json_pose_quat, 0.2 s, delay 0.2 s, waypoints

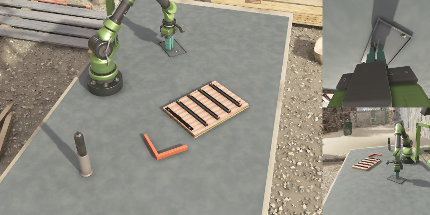R 206 377 18, 0 -1 -100, 23 97 -1, 10. Camera 716 -1380 1203, -23 71 -66, 96 29 -2
{"arm": {"position": [0.206, 0.377, 0.018], "rotation": [0.002, -0.115, -0.993, 0.005], "gripper": 0.010}}

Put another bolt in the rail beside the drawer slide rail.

{"arm": {"position": [0.205, 0.377, 0.017], "rotation": [0.001, -0.122, -0.993, 0.005]}}
